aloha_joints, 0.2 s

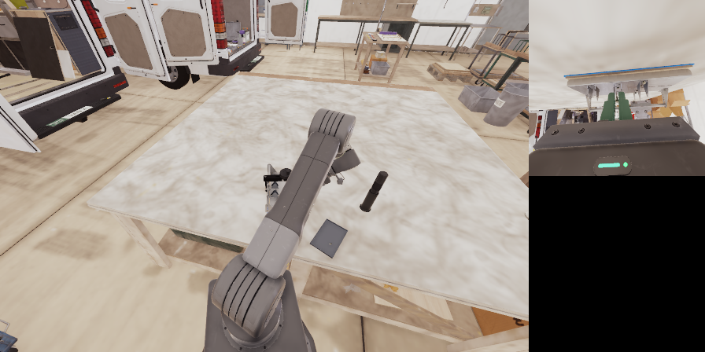R joints 40 70 50 44 92 -131, 563 -285 63, 14 77 -62, -98 18 0, 6. Torso joints 449. Base. Camera -86 -13 736, 73 -10 -68, -13 -99 0
[0.698, 1.222, 0.865, 0.759, 1.602, -2.280, 0.06, 0.449, 0.000, 0.000, 0.000]

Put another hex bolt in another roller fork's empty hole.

[0.695, 1.230, 0.868, 0.760, 1.592, -2.286, 0.05, 0.449, 0.000, 0.000, 0.000]
